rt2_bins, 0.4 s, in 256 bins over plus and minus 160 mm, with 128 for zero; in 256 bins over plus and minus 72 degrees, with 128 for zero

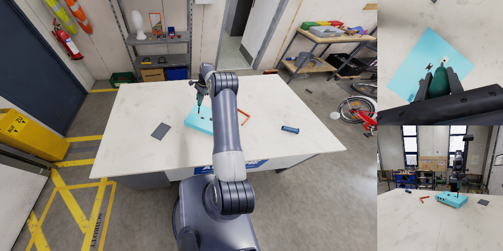R 685 0 219, -6 14 -99, 91 40 0, 31. Base. Head -6 54. Camera 16 146 842, 58 -6 -81, -10 -99 0

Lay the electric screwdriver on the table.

0 127 127 128 129 127 152 255 128 128 128 128 128
